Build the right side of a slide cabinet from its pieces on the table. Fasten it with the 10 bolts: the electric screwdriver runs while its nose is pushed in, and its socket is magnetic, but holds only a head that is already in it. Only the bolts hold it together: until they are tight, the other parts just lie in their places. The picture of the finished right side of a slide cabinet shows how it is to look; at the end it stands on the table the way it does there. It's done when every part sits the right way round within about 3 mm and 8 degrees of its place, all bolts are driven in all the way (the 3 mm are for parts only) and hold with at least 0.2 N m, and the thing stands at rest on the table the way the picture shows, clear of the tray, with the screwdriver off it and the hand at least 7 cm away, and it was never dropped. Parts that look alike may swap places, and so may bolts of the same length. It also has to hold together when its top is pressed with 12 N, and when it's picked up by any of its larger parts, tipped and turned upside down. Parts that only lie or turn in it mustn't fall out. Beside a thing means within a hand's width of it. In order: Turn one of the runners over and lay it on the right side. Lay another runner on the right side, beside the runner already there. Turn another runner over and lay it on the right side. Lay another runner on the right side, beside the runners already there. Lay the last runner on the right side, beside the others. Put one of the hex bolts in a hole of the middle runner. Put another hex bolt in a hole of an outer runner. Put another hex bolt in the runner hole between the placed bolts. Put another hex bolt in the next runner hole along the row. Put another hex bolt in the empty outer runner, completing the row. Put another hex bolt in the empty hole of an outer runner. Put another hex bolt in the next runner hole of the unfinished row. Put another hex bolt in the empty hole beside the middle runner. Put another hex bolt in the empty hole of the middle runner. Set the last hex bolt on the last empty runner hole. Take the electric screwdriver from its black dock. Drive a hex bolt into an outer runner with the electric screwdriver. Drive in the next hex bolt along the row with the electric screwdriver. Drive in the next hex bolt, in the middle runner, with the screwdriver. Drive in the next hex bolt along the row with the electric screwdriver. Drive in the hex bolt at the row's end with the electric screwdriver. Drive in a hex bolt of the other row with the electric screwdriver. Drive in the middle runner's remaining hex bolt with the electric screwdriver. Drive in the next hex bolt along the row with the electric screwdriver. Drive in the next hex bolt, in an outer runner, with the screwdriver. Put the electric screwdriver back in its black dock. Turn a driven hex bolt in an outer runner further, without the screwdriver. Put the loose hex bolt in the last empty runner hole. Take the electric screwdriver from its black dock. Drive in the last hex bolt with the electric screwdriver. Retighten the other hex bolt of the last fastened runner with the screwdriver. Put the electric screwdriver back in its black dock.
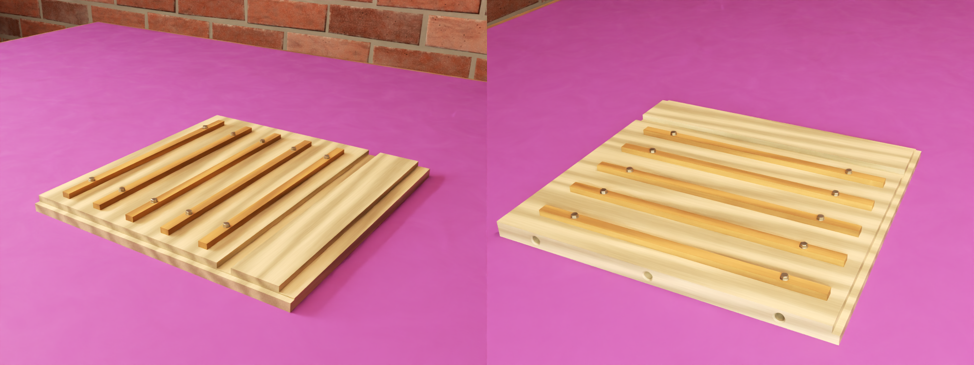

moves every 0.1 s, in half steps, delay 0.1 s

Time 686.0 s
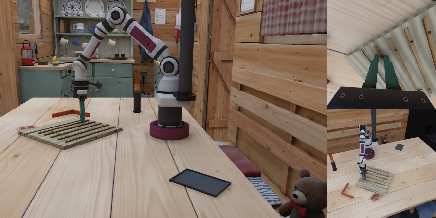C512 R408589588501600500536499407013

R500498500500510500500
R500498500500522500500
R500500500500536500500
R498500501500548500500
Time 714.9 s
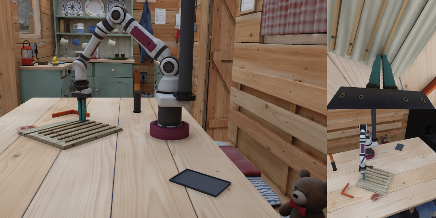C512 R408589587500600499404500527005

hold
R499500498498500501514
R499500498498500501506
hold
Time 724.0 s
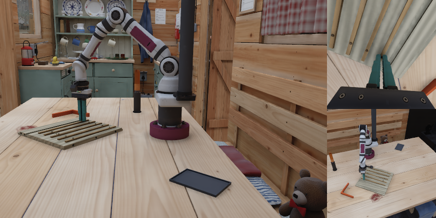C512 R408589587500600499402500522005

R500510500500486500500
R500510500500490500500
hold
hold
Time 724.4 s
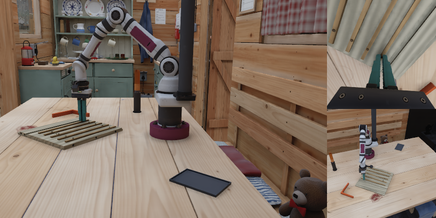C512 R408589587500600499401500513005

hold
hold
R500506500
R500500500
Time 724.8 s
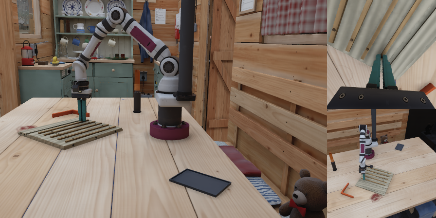C512 R408589587500600499401500512005

R500496500500500500514
R500496500500500500506
hold
hold
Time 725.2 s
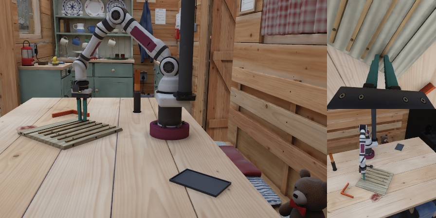C512 R408589587500600499401500512019

hold
hold
R500500500500508500500
R500500500500522500500
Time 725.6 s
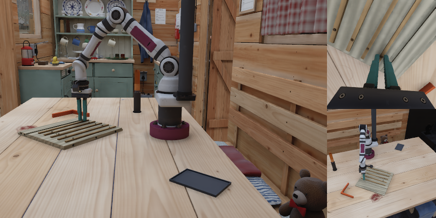C512 R408589587500600499401500513011

R500500500500532500500
R500500500500536500500
R500500500500536500500
R500500500500536500500
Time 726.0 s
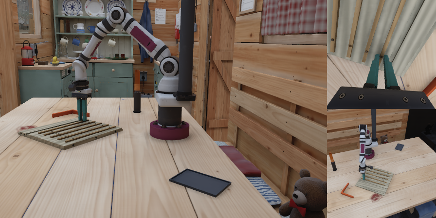C512 R408589587500600499406500535011

R500500500500528500500
R500500500500514500500
hold
hold
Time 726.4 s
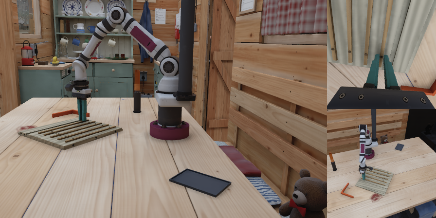C512 R408589587500600499413500549011

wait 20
R500500500500500500503
hold
R500500500500498500500
hold
R500502500500500500495
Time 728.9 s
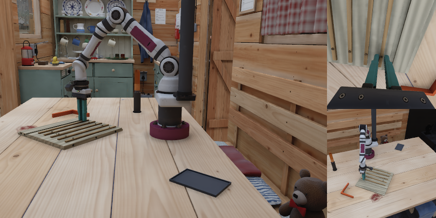C512 R408589587500600499413500548014

R500502500500500500486
hold
hold
hold
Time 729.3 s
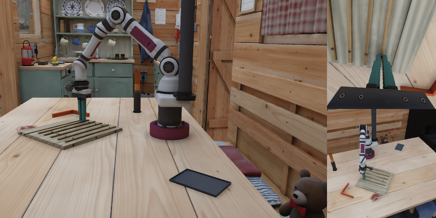C512 R408589587500600499413500548005

hold
R501504502
R501512502
R501518502
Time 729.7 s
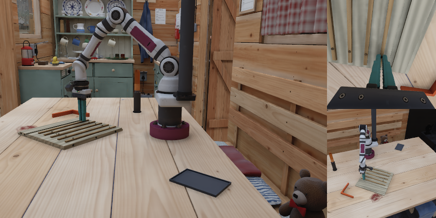C512 R408589587500600499413500548005

R501522502
R501524502500496500500
R501524502500490500500
R501522502502486499500
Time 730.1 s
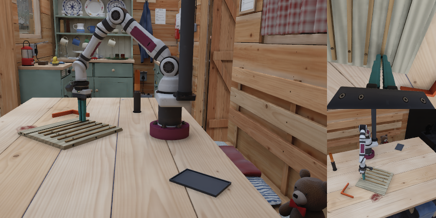C512 R408589587500600498412501547005

R500522500502484499500
R501522502500484500500
R501522502500484500500
R501522502500482500500
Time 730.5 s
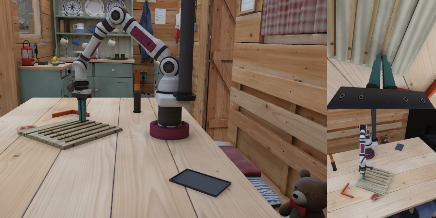C512 R408589587500600499408501538005

R500522500500482500500
R500522500500484500500
R500524500500484500500
R500524500500484500500
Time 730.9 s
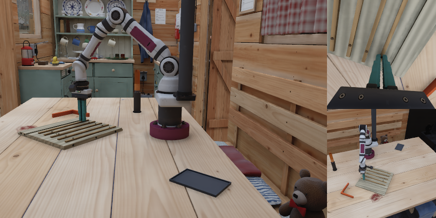C512 R408589587500600499404501528005

R500524500501484502500
R500524500501484502500
R500524500500482500500
R500524500501482497500
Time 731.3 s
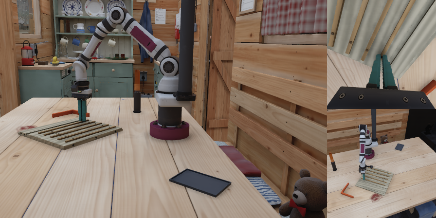C512 R408589587499600499402500518005

R500524500500484500500
R500524500500488500500
hold
hold
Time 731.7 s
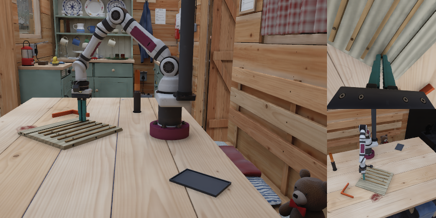C512 R408589587500600499400501509005

hold
hold
R500522500
R500520500
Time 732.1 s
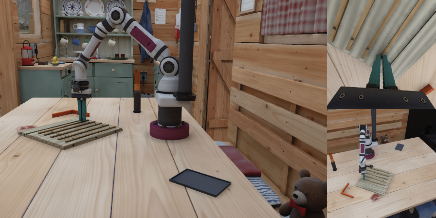C512 R408589587500600499400500509005

R500520500501498502515
R500520500501498502506
hold
hold
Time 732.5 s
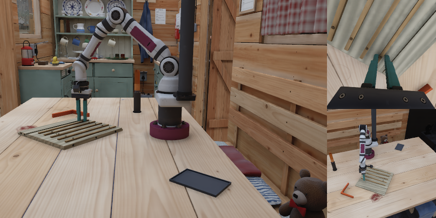C512 R407589587499600499400499508019

hold
hold
R503518501500506500500
R503518501500520500500
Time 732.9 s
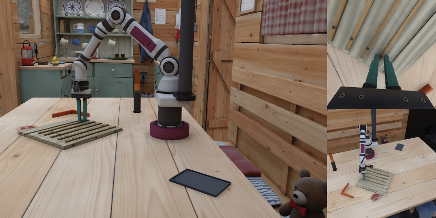C512 R408589587500600499400500509013

R503518501500532500500
R503518501499538498500
R503518501499538498500
R502518499500538500500
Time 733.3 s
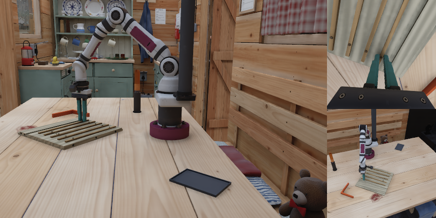C512 R408589587500600499405500531011

R502518499500530500500
R501518502500516500500
hold
hold
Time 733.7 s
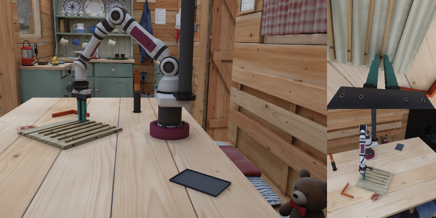C512 R408589587500600499411500546012

R502518499
hold
hold
hold
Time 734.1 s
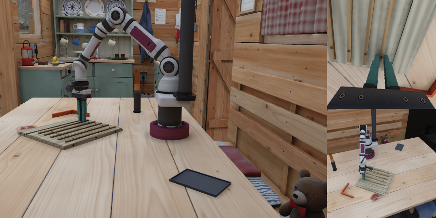C512 R408589587500600499411500546012

hold
hold
hold
hold
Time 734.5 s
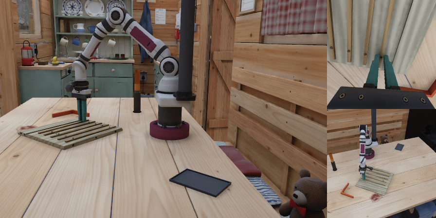C512 R408589587500600499411500546011

hold
hold
hold
hold
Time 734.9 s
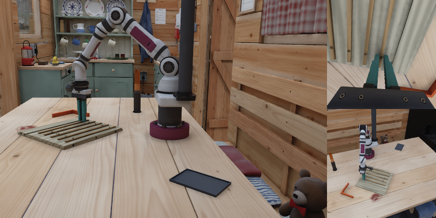C512 R408589587500600499411500546011

hold
hold
hold
hold
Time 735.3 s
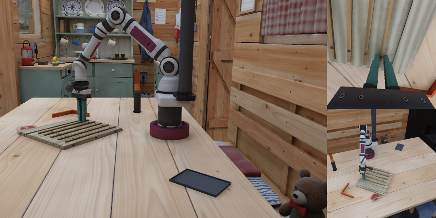C512 R408589587500600499411500546011

hold
hold
hold
hold
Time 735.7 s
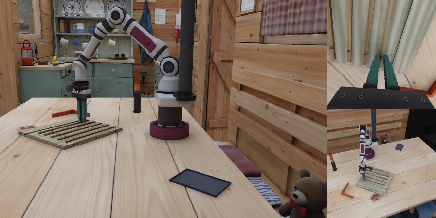C512 R408589587500600499411500546011

R502518499500498500503
R502518499500492500500
R504518498500488500495
hold
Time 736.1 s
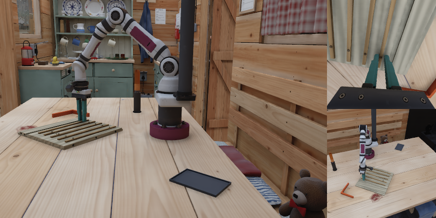C512 R408589587500600499410500543014

R504518500500496500486
hold
hold
hold
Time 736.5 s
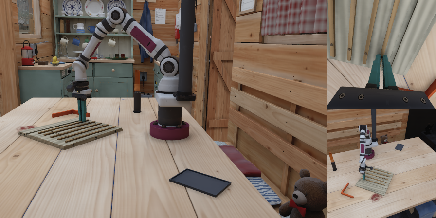C512 R408589587500600499409500540006

hold
R501522502
R501526502
R501530502
